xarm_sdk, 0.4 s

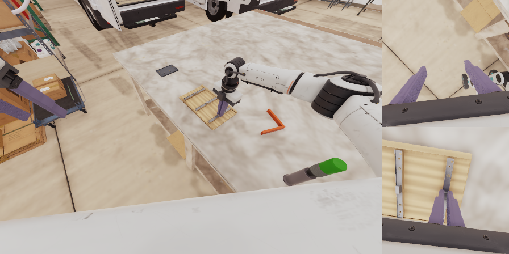R 573 -214 33, 1 1 -100, -85 -52 -2, 7. L 414 380 286, 14 0 -99, 0 -100 0, 90. Base. Camera 141 -8 557, 56 -6 -82, -11 -99 0
right.set_servo_cartesian([573.3, -214.3, 32.8, -179.1, 0.1, -58.5])
right.set_gripper_position(45)
left.set_servo_cartesian([413.7, 379.7, 286.3, 180.0, -8.3, -0.3])
left.set_gripper_position(595)
base.move(0.0, 0.0, 0.0)

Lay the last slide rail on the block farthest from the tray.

right.set_servo_cartesian([578.0, -215.1, 29.7, -179.8, -0.1, -58.0])
right.set_gripper_position(0)
left.set_servo_cartesian([413.9, 379.6, 286.4, 180.0, -8.3, -0.3])
